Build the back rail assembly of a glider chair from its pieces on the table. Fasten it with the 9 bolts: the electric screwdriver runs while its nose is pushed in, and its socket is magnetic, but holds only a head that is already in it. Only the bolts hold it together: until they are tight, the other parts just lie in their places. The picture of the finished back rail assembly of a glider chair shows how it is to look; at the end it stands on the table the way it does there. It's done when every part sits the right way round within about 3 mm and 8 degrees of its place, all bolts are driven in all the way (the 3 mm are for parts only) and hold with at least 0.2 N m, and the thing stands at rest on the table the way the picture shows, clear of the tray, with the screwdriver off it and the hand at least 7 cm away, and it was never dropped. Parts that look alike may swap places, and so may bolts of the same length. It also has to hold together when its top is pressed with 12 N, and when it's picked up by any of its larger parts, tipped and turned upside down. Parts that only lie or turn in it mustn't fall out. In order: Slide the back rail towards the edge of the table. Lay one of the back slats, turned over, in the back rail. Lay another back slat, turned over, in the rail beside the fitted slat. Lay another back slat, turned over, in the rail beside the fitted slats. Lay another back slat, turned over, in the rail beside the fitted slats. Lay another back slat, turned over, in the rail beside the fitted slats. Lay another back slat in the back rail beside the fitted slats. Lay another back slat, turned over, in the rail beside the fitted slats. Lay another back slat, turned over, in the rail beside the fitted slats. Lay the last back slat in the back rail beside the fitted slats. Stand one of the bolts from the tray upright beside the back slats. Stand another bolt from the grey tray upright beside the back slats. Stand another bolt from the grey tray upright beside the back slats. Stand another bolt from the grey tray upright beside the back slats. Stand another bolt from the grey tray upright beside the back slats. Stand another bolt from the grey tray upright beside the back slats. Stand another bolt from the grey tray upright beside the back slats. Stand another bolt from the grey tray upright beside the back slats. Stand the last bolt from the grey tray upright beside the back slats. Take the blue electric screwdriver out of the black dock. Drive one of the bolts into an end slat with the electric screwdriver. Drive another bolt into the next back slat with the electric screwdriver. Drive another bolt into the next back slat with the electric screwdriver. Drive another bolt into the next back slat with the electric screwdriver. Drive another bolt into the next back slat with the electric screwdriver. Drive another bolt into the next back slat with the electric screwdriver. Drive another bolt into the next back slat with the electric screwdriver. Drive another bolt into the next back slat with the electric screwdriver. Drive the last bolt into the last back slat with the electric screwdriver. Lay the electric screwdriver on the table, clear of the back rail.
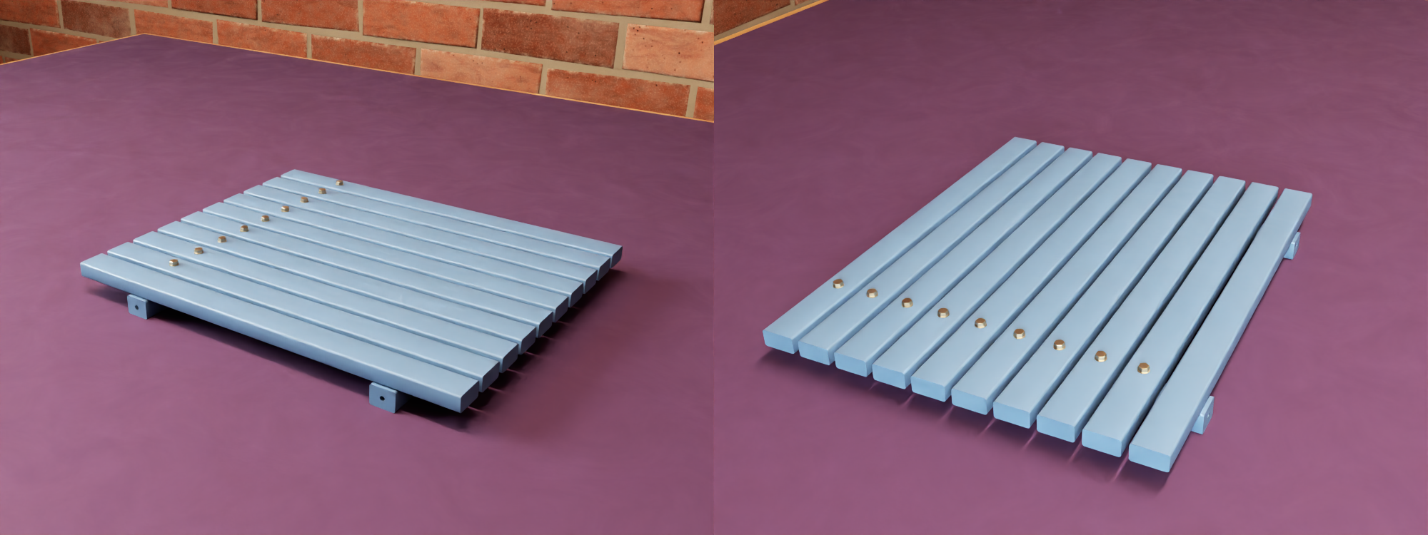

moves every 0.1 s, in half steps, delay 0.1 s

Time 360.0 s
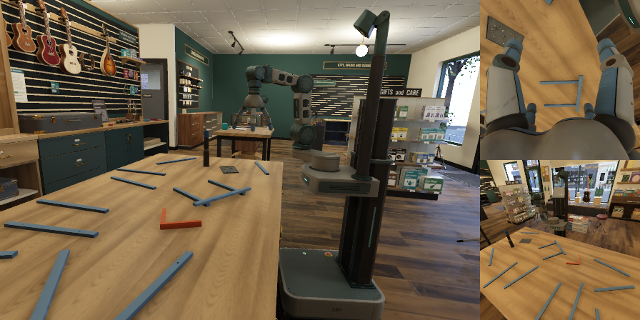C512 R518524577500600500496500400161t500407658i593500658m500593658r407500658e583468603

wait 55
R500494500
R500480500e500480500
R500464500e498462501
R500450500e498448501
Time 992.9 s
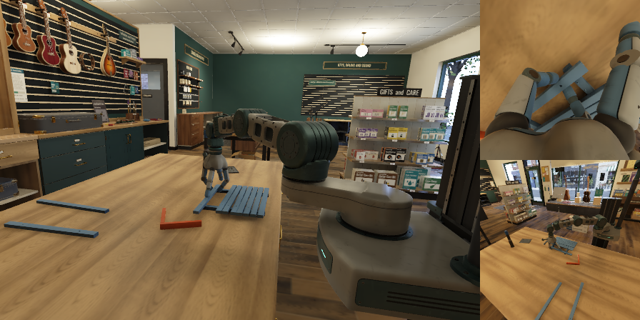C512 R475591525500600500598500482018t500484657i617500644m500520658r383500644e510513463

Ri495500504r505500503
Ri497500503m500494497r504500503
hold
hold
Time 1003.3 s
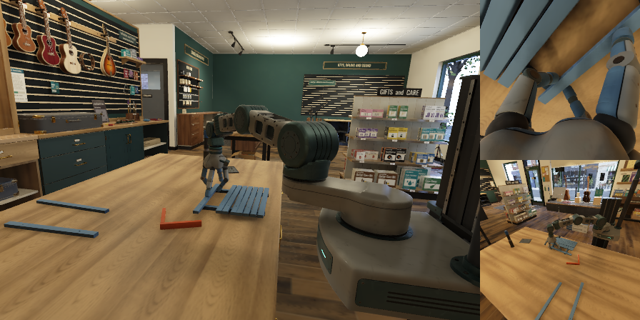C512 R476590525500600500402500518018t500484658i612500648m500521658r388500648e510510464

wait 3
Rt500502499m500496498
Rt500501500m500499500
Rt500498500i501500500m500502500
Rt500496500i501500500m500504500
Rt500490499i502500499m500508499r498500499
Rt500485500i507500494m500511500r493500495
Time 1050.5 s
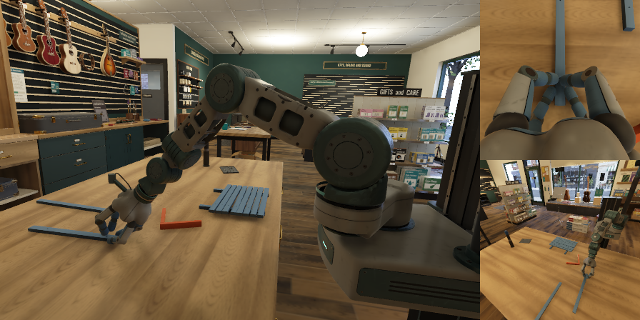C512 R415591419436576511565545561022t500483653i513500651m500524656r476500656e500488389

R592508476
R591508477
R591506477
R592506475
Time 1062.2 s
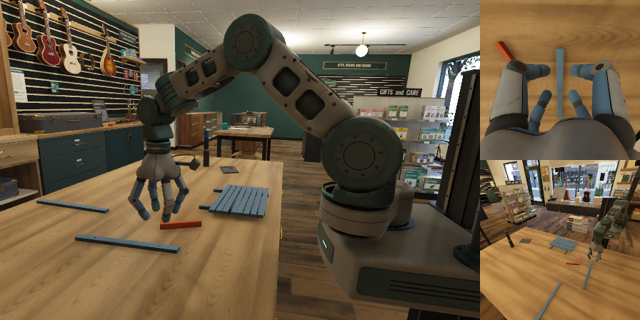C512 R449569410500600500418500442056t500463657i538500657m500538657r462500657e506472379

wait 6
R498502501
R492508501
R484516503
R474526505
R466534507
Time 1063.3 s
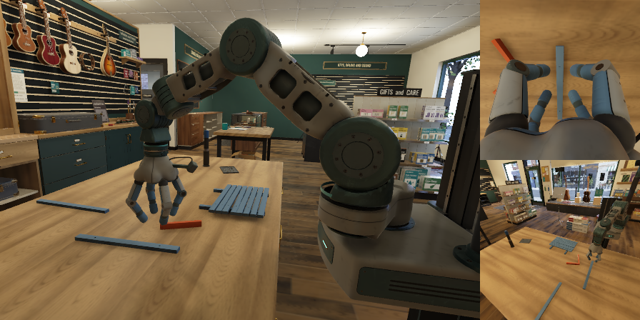C512 R446572410500600500418500442056t500463657i538500657m500538657r462500657e503475380

R461540506
R460540504
R461540506e468542512
R462540508
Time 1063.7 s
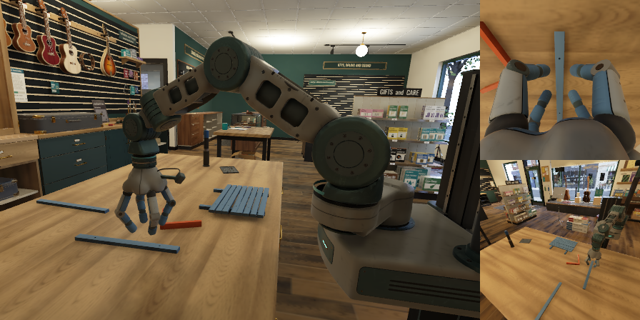C512 R438581412500600500418500442056t500463657i538500657m500538657r462500657e495483383

R466538507
R474536505
R484530503
R491524500
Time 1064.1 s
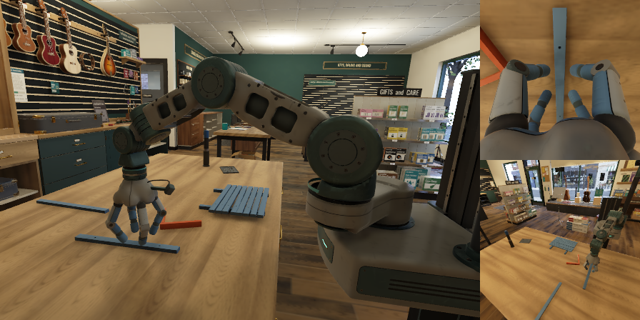C512 R432588413500600500418500442056t500463657i538500657m500538657r462500657e489490386

R496520500
R498516501
R501512502
R503508501
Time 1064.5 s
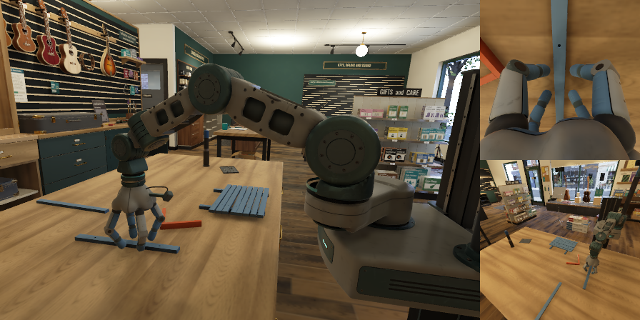C512 R431592413500600500418500442056t500463657i538500657m500538657r462500657e488492386

hold
hold
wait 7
Rt500505500i495500500m500496500r505500500
hold
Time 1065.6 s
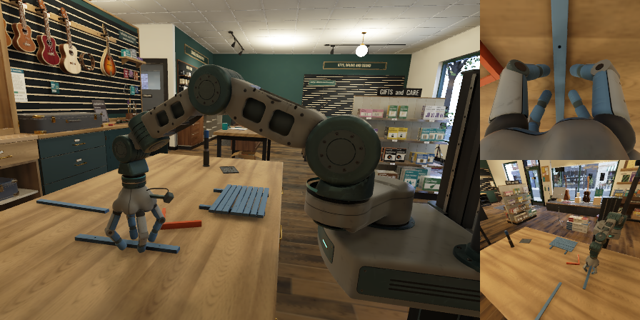C512 R432593413500600500418500442055t500464657i537500657m500537657r463500657e488492386

Rt500505500i495500500m500496500r505500500
Rt500505500i495500500m500496500r505500500
Rt500505500i495500500m500496500r505500500
Rt500505500i495500500m500496500r505500500
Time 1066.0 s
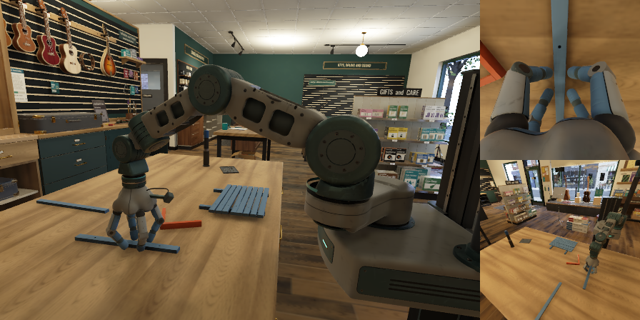C512 R432593413500600500418500442042t500471657i530500657m500532657r470500657e488492386

Rt500505500i495500500m500496500r505500500
Rt500505500i495500500m500496500r505500500
Rt500505500i495500500m500496500r505500500
Rt500499500i495500500m500496500r505500500
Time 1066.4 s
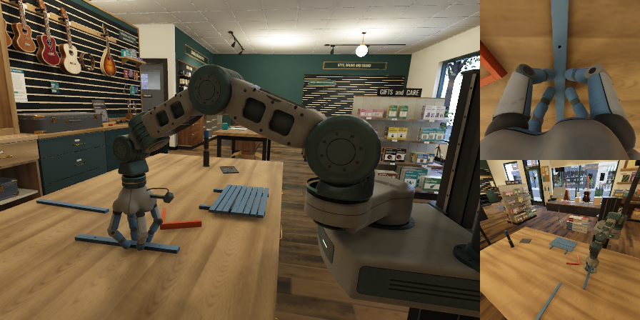C512 R432592413500600500418500442033t500476658i526500658m500527657r475500658e489492386

Ri500500499m500496500r499500500
Ri500500499m500496500
Rt500501499i498500499m500501500r502500499
Rt500506498i490500497m500493497r510500497
hold
Rm500493497
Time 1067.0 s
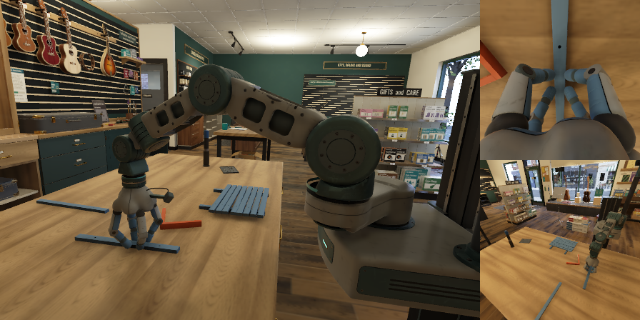C512 R432592413500600500418500442028t500477657i522500657m500523657r477500657e489492386

Rt500503499i493500497r507500497
Rt500503499i493500497m500495498r507500497
Rt500504498i492500496m500494497r509500496
Ri490500496m500493497r510500496
Rt500505498i489500495m500492496r511500495
Rt500506498i488500495m500490496r512500495
Rt500507497i487500494m500489495r513500494
Ri486500493m500488495r515500493
Rt500508496i484500492m500487493r516500492
Rt500509496i483500492m500486493r517500492
Rt500510495i482500491m500485492r518500491
Ri481500490m500483492r519500490
hold
R500502500
R500498500
R503492501
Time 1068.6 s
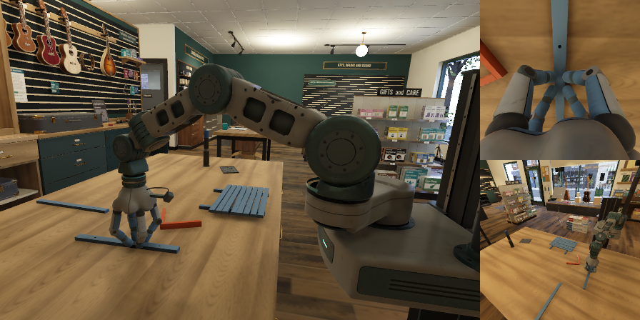C512 R432592413500600500418500442022t500479656i520500656m500520656r480500657e489492386

R503480501
R501472502500504500500m500483491
R501466506500510500500
R506468513500516500500
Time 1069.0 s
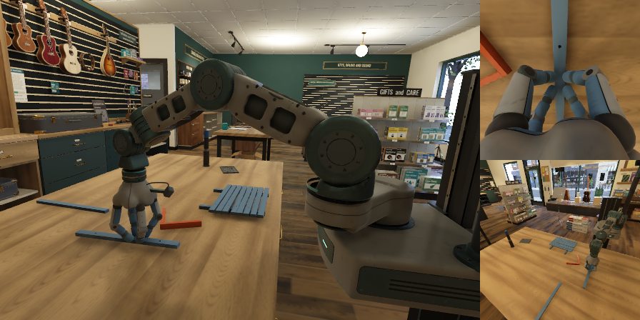C512 R432587413500600500417500445022t500479656i520500656m500520656r480500657e490489386

R509470520500524500500
R511472524500532500500
R510472528500536500500
R513474529500536500500e511496510
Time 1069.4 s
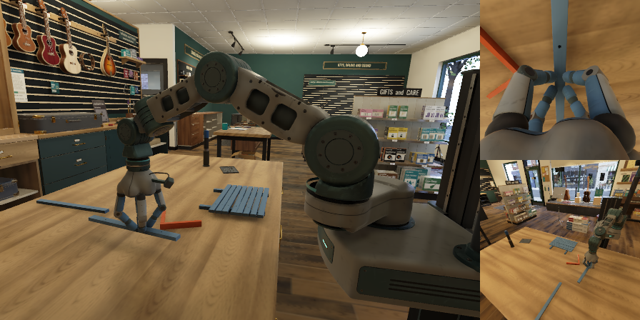C512 R434581418500600500407500464022t500479656i520500656m500520656r480500657e492485388

R512478527500536500500
R511482526500536500500
R510488528500536500500
R511494530500536500500
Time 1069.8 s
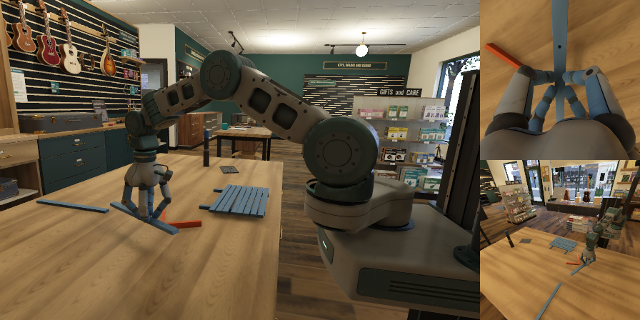C512 R437577424500600500400500491022t500479656i520500656m500520656r480500657e494484390

R510496528500536500500
R510498528500536500500
R511500530500536500500
R511500530500536500500
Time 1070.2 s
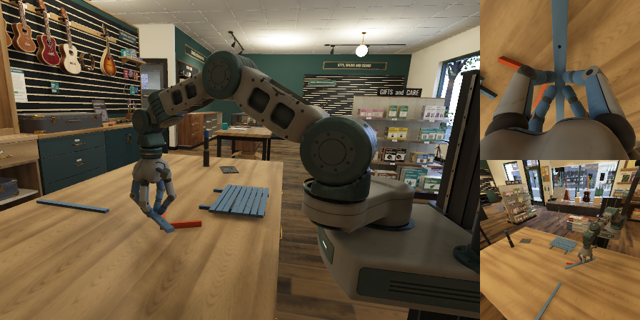C512 R439576430500600500402500518022t500479656i520500656m500520656r480500657e495484394

R510500528500536500500
R510500526500536500500
R510498528500538500500
R512498527500536500500
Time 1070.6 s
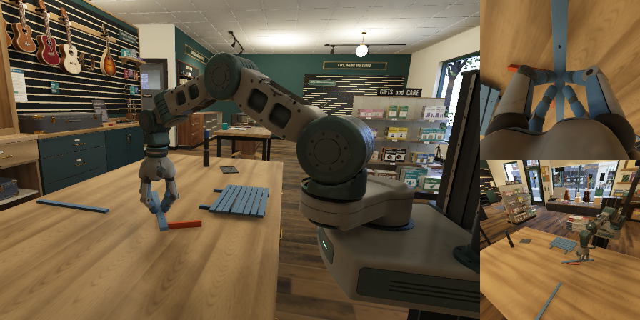C512 R442576437500600500412500548022t500479656i520500656m500520656r480500657e495484397

R511500526500536500500e506508513
R511500526500536500500
R510498526500536500500
R510498528501536502500
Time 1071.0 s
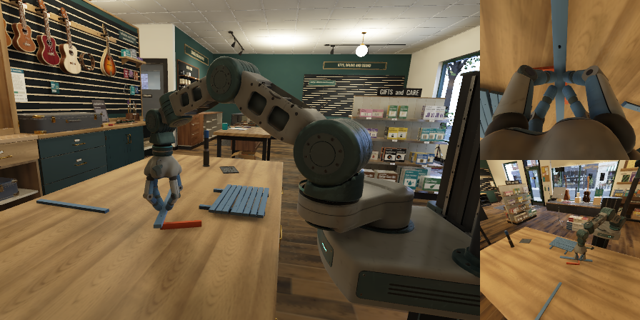C512 R444576442500600500426500567022t500479656i520500656m500520656r480500657e496486400

R512500527500536500500
R512500527500536500500
R510500528500536500500
R510500528500536500500
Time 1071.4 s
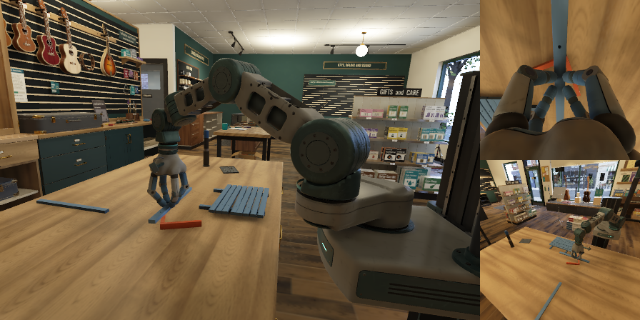C512 R446576448500600500447500585022t500479656i520500656m500520656r480500657e497486404

R510498528500536500500
R512498527500536500500
R512498527500536500500
R512500527500536500500
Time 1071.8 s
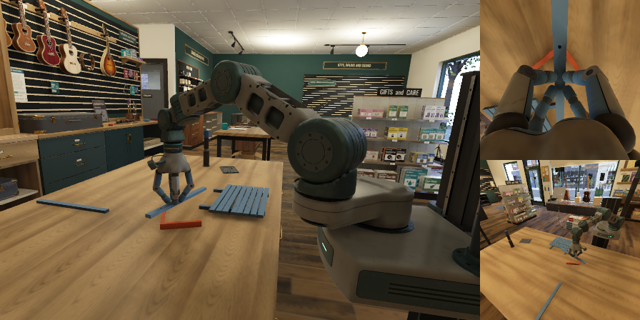C512 R449576454500600500472500596022t500479656i520500656m500520656r480500657e498486408

R510500528500536500500e503510512
R510500528502536499500
R512500527502536499500
R513502529500536500500
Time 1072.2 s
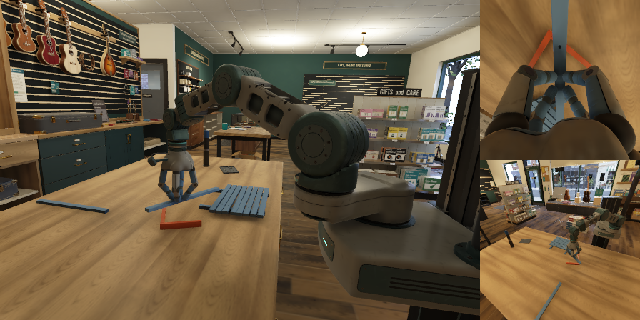C512 R451577460501600500499500600022t500479656i520500656m500520656r480500657e498488411

R511498530501536502500
R512498527500536500500
R511500526500538500500
R510500526500536500500
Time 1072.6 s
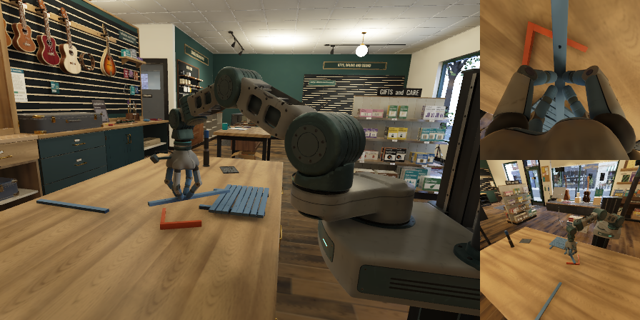C512 R453576466500600500526500597022t500479656i520500656m500520656r480500657e499489415

R512498527500536500500
R512498527500536500500
R512498527500536500500
R510500528500536500500e503512516
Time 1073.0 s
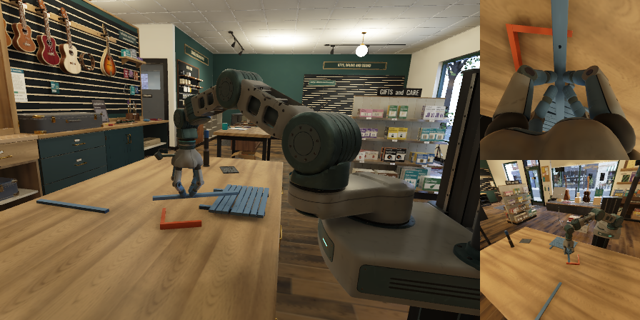C512 R456576472500600499551500586022t500479656i520500656m500520656r480500657e500489419

R510500528500536500500
R512500527502536499500
R513502529502536499500
R510498528500536500500
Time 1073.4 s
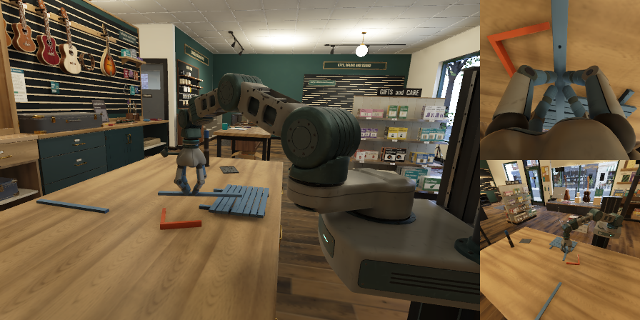C512 R458576478500600500573500569022t500479656i520500656m500520656r480500657e500491423

R510498528500536500500
R510500528500536500500
R512500527500536500500
R511498526500536500500e506512519
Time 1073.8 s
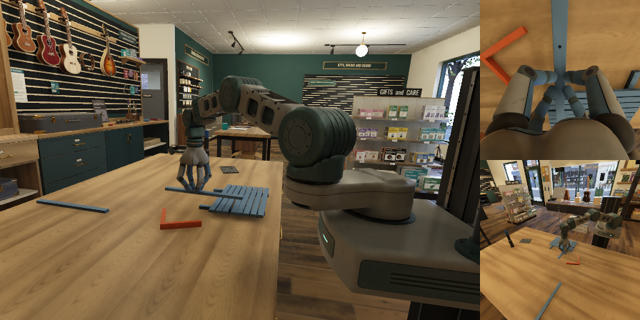C512 R461576484500600499589500546022t500479656i520500656m500520656r480500657e501492428

R510498528500536500500
R510498528500536500500
R510498528500536500500
R514502527500536500500
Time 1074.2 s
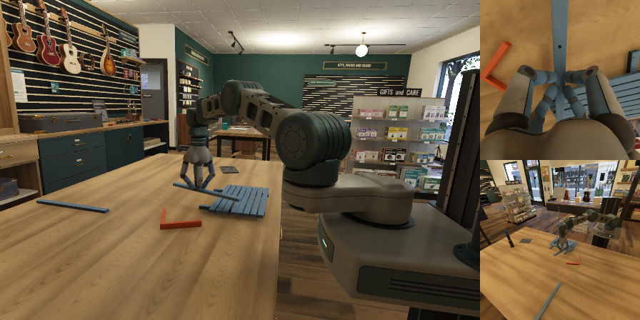C512 R463576490500600499598500521022t500479656i520500656m500520656r480500657e502494432

R512500527500536500500
R512498527500536500500
R511500530500536500500
R510500528500536500500
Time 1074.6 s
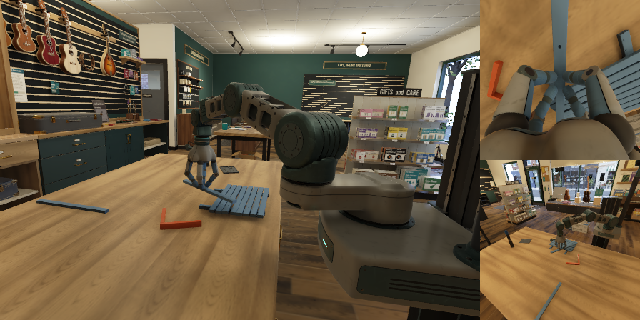C512 R465576496500600499600500493022t500479656i520500656m500520656r480500657e503496437

R510500528500536500500
R510498528500536500500
R510500528500536500500e504514520
R511500526500536500500
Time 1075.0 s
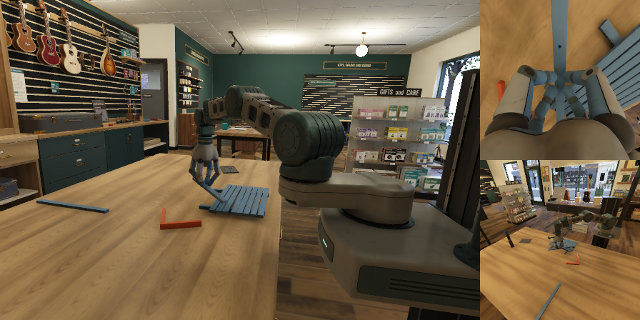C512 R467576502500600499594500467022t500479656i520500656m500520656r480500657e504498442

R514502527502536499500
R512504527500536500500
R510506528500536500500
R510512528500536500500
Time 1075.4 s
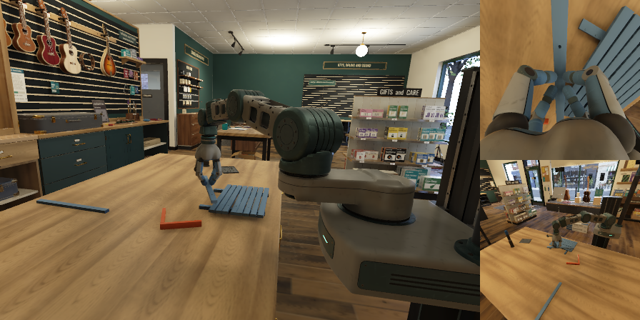C512 R470577508500600499582500442022t500479656i520500656m500520656r480500657e505500446

R510516526500536500500
R510518526500536500500e506524524
R511518524500532500500
R506514524500524500500e505536517
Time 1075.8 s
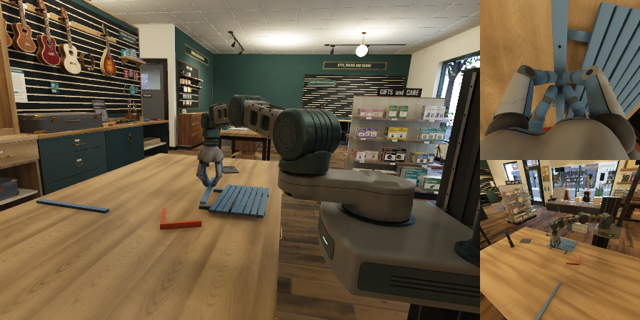C512 R472581513500600499564499423022t500479656i520500656m500520656r480500657e506504451

R503508521502514499500e500578511
R503508507502508499500e500618500
R504504494500506500500e502596495
hold
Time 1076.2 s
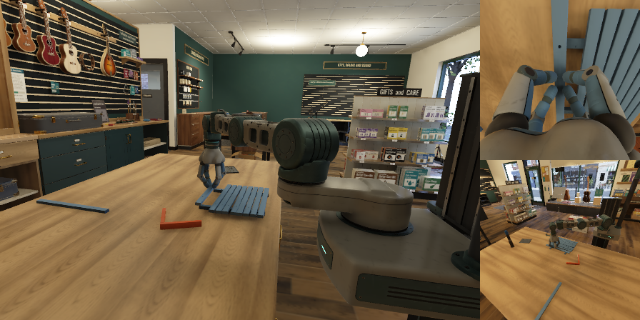C512 R473583515500600500557500418022t500479656i520500656m500520656r480500657e506523452

hold
hold
hold
hold
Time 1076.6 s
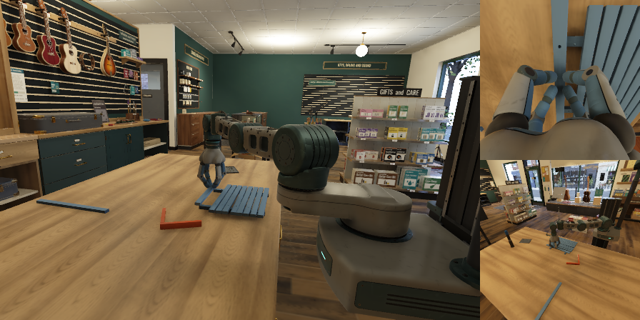C512 R473583515500600499557499418022t500479656i520500656m500520656r480500657e506523452

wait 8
R502502499e493510499
R501502497e483524497
R497504493e477526497
R496506491e475508498
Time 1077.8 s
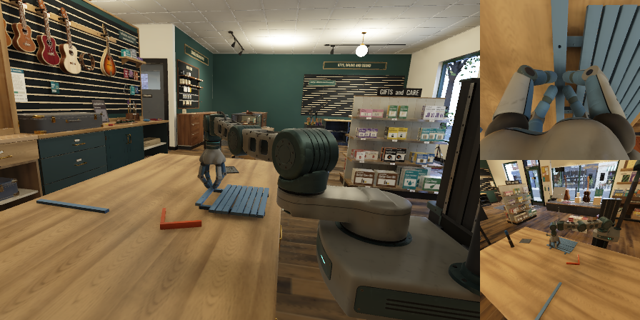C512 R473583515500600499557500418022t500479656i520500656m500520656r480500657e504528451

R499508492
R500518485e512502482
R497520479e524504476
R499512478
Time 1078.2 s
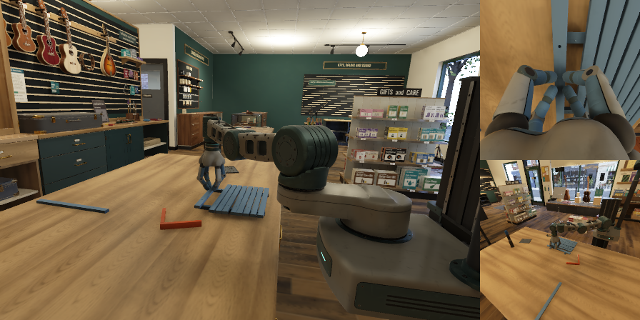C512 R472586512500600500557499418022t500479656i520500656m500520656r480500657e504528448

R500510485e509512490
R497504493
R500504496
hold
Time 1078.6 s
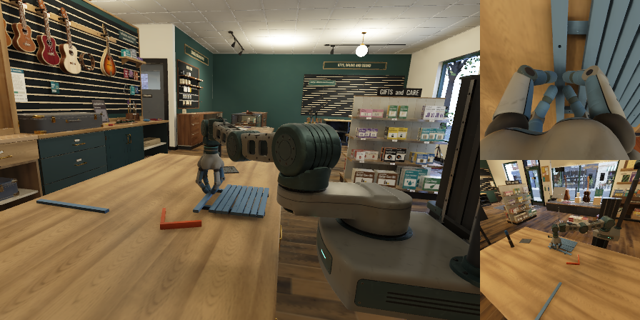C512 R472588509500600499557500418022t500479656i520500656m500520656r480500657e505530446

R500500500
hold
hold
hold
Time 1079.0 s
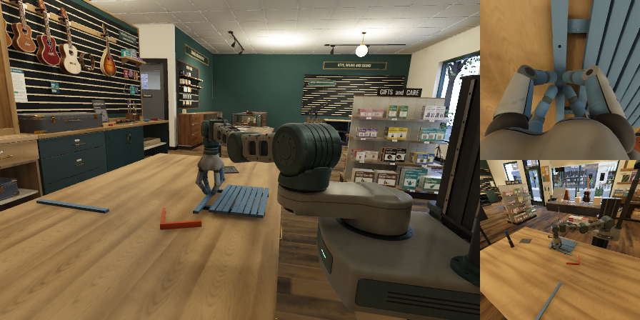C512 R472588509500600499557500418022t500479656i520500656m500520656r480500657e506530446

Ri482500491m500485492r518500491
Rt500502498i492500495m500494496r508500495
Rt500490501i508500500m500509500r492500500
Rt500484502i517500501m500517502r483500501
Rt500484502i519500502m500518502r482500502
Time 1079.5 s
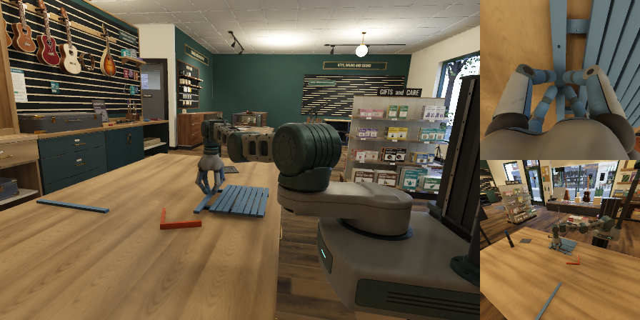C512 R472588509500600499557500418037t500471657i526500656m500527656r474500656e506530446

Ri512500501m500511501r488500501
Rt500497500r496500500
Ri501500500m500501500r499500500
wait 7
R500498500
R500494500
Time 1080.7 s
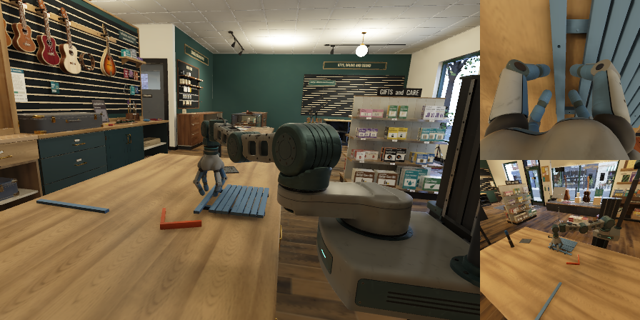C512 R472588509500600499557499418057t500462657i538500657m500538657r463500657e506530446

R500488504500498500500e499466503
R501480508500492500500e502424505
R502476510499484503500e505418511
R505480515499474503500
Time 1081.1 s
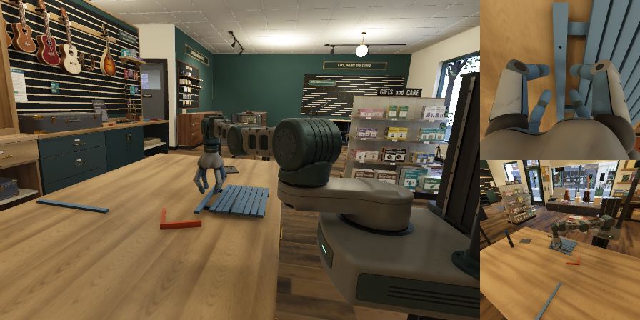C512 R472585511500600499560499420057t500462657i538500657m500538657r463500658e506518448

R504484524500460500500e506482524
R505484535502450499500e503480531
R509490540500446500500
R507490541500444500500
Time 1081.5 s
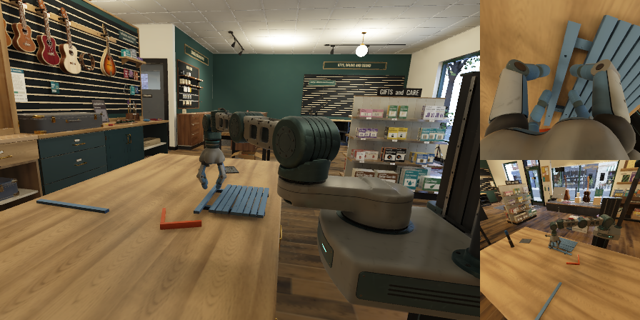C512 R474582516500600499582499442057t500462657i538500657m500538657r463500658e507514454

R506490539503448501500
R505496531501456502500
R503496523500466500500
R505496515500478500500
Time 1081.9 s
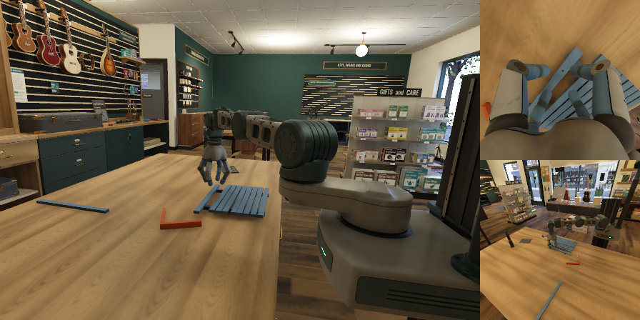C512 R475580524500600499597500475057t500462657i538500657m500538657r463500658e509515461

R501498508501488502500
hold
R501500502500500500500
hold
